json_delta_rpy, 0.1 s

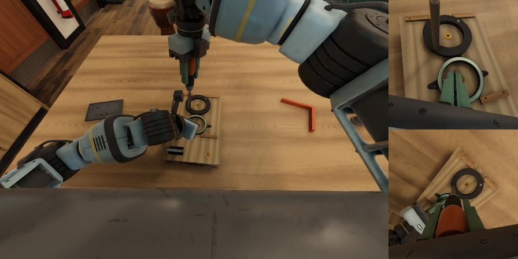R 566 18 189, -9 3 -100, 75 -66 -9, 36. L 484 15 49, 58 -33 -75, -50 -87 1, 2. Base. Camera 199 0 474, 52 1 -86, 1 -100 0

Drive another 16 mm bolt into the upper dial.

{"right": {"position": {"x": 1.1, "y": 1.4, "z": 0.2}, "rotation": {"roll": -0.3, "pitch": 0.4, "yaw": 4.0}, "grip": 0.25}, "left": {"grip": 0.00}}
